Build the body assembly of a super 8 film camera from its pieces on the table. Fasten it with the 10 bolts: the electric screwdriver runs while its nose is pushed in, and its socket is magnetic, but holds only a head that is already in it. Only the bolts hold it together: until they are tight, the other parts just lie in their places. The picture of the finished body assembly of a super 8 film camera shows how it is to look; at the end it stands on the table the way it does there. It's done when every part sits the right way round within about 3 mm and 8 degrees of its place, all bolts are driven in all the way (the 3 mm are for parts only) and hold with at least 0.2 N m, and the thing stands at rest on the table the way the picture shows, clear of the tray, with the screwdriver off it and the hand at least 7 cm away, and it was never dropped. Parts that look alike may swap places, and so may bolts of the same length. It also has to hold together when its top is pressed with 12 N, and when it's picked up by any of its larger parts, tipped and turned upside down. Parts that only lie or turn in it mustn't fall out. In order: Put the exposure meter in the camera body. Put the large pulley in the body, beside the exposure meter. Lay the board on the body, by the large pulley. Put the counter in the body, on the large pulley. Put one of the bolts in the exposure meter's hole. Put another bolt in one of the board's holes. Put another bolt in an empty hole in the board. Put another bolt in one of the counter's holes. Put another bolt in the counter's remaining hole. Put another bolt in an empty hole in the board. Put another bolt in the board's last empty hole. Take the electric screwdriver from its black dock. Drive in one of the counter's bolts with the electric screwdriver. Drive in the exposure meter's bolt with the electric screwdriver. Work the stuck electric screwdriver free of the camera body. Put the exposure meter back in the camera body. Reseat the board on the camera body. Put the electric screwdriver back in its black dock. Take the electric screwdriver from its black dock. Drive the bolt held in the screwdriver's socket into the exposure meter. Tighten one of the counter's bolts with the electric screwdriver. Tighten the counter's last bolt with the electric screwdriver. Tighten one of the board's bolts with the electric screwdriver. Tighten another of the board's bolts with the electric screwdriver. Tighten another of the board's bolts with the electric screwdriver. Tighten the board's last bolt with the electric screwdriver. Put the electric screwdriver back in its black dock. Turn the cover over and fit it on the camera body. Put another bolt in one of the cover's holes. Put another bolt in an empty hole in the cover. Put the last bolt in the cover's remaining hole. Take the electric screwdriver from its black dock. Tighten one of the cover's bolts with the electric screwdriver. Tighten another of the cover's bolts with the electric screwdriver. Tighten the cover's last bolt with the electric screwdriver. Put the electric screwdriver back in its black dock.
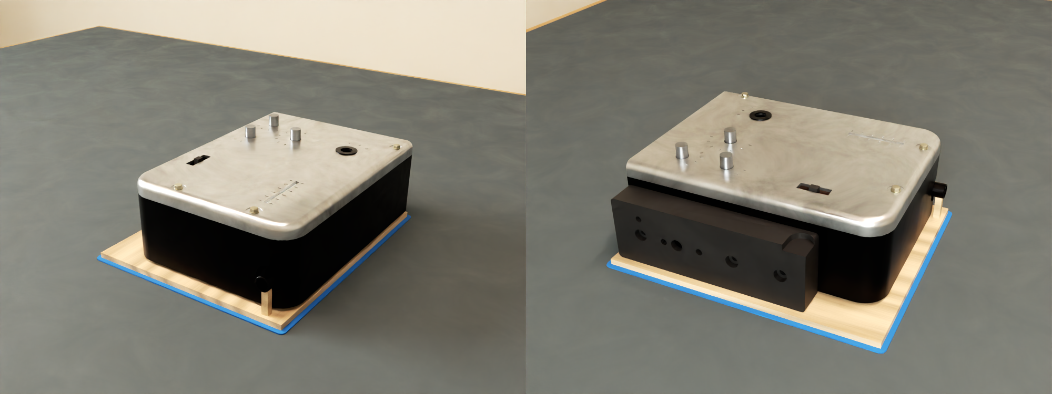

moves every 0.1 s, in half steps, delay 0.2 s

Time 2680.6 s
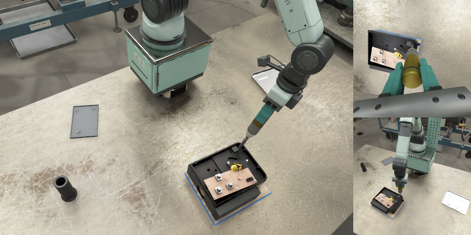C553 R573647363486599499564509576033e536539409

R492498498498500489500
R494498499
R497500499497500495500
R498498501
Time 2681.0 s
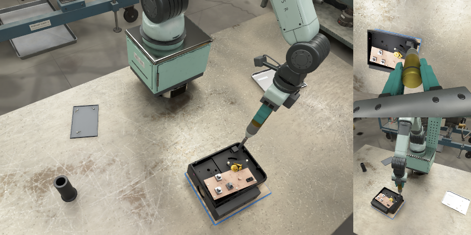C553 R572647363489599499564507577033e534538409

R499498498
hold
R501498497500500496500
R499500498
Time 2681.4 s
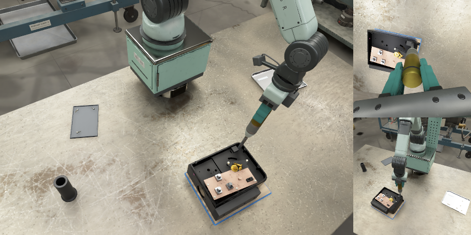C553 R572647363489599499564508576033e534537410

hold
hold
R500502500499500498515
R503502501499500498509
